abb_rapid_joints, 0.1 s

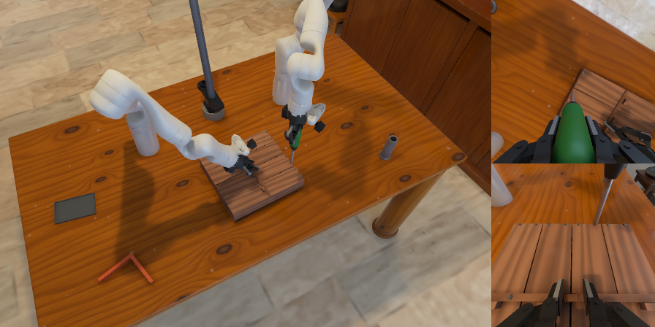R joints -9 46 -42 121 -47 13 120, 391 -9 850, -3 64 -77, 100 5 0, 28. L joints 2 24 -37 96 17 65 -73, 435 139 990, 1 2 -100, 50 -87 -1, 37. Camera 1078 -391 1966, -51 27 -82, 45 89 1
T_ROB_R: MoveAbsJ [-9.5,46.0,-42.1,121.4,-47.5,12.6,119.5], vmax, fine, tool0;
T_ROB_R: g_MoveTo 27.8;
T_ROB_L: MoveAbsJ [1.8,24.2,-36.8,96.4,17.0,65.2,-73.2], vmax, fine, tool0;
T_ROB_L: g_MoveTo 36.5;

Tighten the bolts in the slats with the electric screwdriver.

T_ROB_L: MoveAbsJ [1.9,24.1,-36.8,96.4,17.1,65.2,-73.3], vmax, fine, tool0;
T_ROB_L: g_MoveTo 0.0;
